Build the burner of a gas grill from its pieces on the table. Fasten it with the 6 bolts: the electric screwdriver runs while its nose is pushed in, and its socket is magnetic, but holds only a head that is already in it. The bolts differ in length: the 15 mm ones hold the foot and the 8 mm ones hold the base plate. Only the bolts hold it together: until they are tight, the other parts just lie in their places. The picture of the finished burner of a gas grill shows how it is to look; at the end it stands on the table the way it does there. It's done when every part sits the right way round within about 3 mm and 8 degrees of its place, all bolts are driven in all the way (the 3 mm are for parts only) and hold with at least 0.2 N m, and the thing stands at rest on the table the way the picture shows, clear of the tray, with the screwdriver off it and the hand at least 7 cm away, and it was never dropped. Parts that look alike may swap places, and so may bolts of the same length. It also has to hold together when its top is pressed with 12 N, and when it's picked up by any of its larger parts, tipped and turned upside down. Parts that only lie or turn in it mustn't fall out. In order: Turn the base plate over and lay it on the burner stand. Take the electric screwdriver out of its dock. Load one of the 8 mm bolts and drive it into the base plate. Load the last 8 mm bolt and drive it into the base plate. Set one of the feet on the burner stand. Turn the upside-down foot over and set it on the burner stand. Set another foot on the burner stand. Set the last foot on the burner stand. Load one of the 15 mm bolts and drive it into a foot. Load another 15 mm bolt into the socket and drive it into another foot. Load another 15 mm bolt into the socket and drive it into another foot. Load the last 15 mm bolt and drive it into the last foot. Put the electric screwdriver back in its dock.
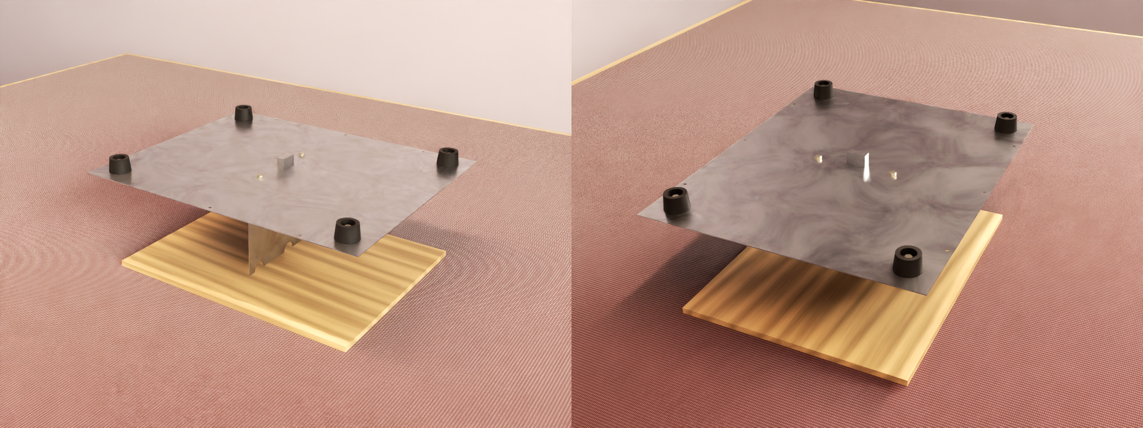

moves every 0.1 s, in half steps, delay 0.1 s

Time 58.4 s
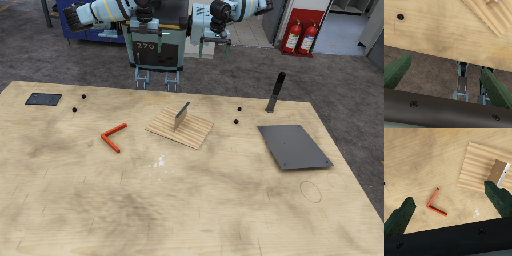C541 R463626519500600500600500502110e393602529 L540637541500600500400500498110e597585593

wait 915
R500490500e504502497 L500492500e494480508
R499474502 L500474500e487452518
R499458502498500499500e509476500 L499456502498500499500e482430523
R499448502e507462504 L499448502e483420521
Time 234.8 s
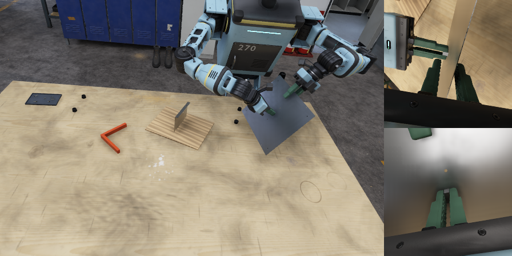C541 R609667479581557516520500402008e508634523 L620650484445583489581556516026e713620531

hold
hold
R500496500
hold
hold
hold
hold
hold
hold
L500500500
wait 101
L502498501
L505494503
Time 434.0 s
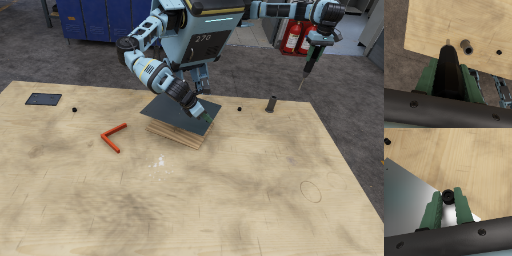C541 R534671461570569520533495406020e446625509 L656626533500600501401500490033e660593607

R467518468516510481500
R479524479511506487500
R487524489505502494500
R495520497
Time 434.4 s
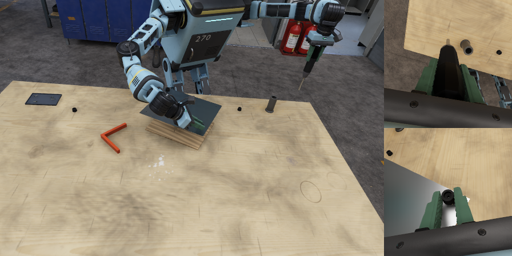C541 R529676456577559522528500404020e448629509 L656626533500600501401500490033e660593607

R498514499
R500506500
hold
hold
hold
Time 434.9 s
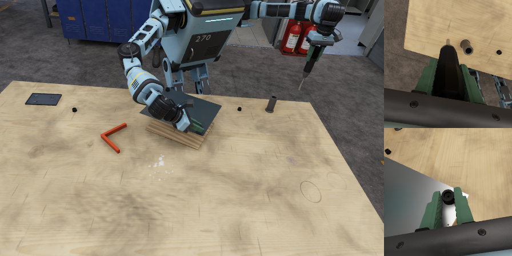C541 R529678456577559522528500404020e448630510 L656626533500600501401500490033e660593607

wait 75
R500502500
R498506499
R498508499
hold
R500502500
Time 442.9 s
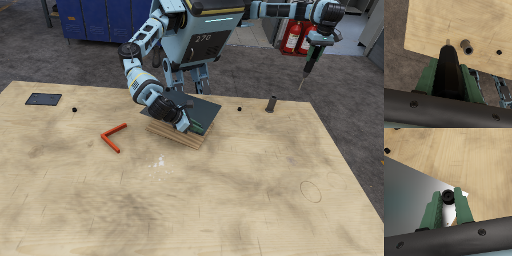C541 R529679456577559522528500404020e448631509 L656626533500600501401500490033e660593607

R500504500
R500504500500500500515
R498502499500500500511
hold
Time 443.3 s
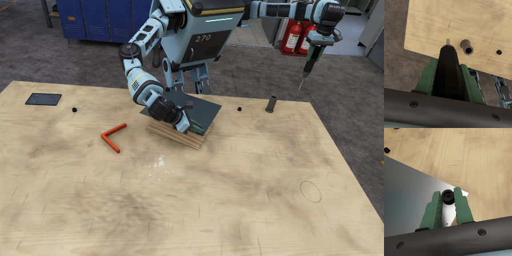C541 R529679456577559523528500404020e449631509 L656626533500600501401500490033e660593607

hold
hold
hold
hold
hold
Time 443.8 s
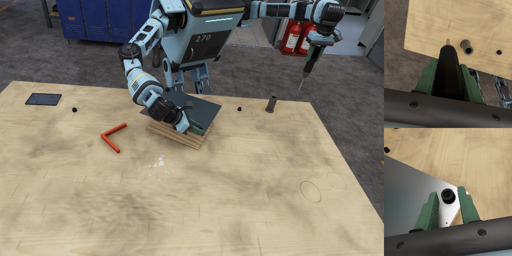C541 R529680456577559522528500404031e449631509 L656626533500600501401500490033e660593607

R499496502
R499494502
R500486500
R502478501
R505472507499500502503e489480499
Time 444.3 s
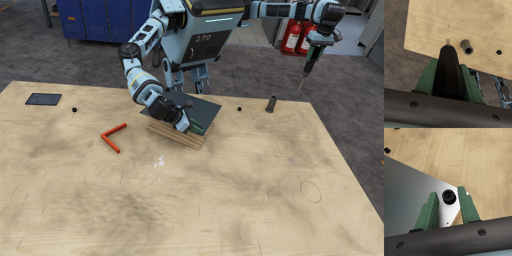C541 R529678456577559522528500404031e448630510 L656626533500600501401500490033e660593607

R513470520497500505500
R525474535496498509500
R537482552496496513500
R549490568493494519500
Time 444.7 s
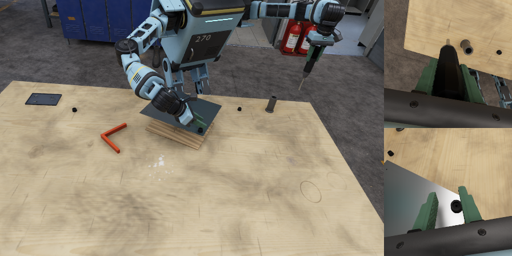C541 R533672462574564522529499404034e445625510 L656626533500600501401500490033e660593607

R555494578489494522500
R560496583489494522500
R563498586491492522500
R563498586490492524500e541476480
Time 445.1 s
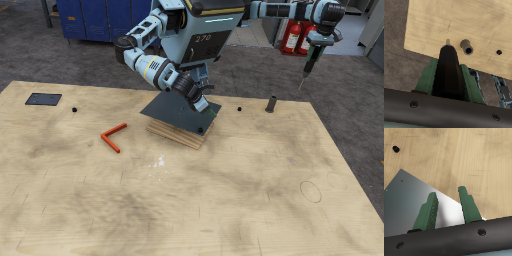C541 R543671476564575520532498405034e445622509 L656626533500600501401500490033e660593607

R563500584490494524500
R563498586491494522500
R560500587490494524500
R560502583489494523500
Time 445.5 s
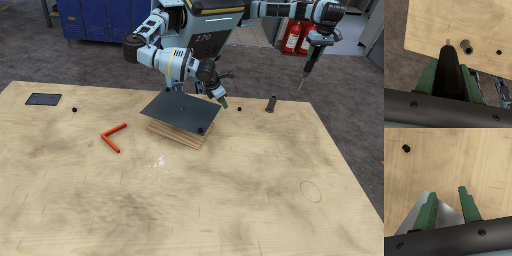C541 R558671497546587517539497408034e460617503 L656626533500600501401500490033e660593607

R561512581490494524500e596482480
R558526577491494522500
R554542571490492524500
R550556567490492524500
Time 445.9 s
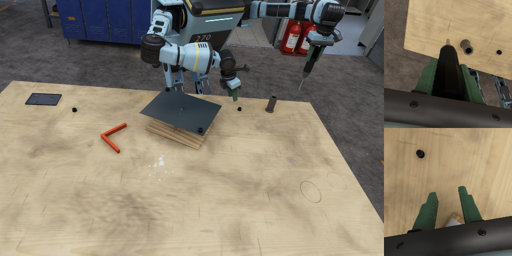C541 R570674512532594512543497410034e476615500 L656626533500600501401500490033e660593607

R549566564489494523500
R545572562489494522500
R543572559491494522500
R538570554492494521500e597524534
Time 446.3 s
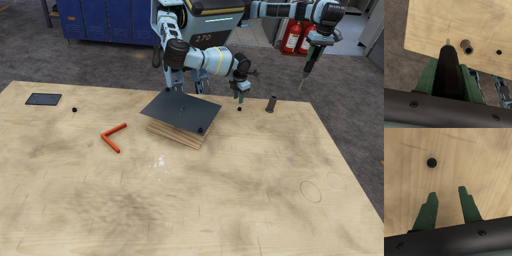C541 R580687526514599506548498412034e500619503 L656626533500600501401500490033e660593607

R532566544493496514500
R520556532495496511500
R511546519496498507500
R505532507
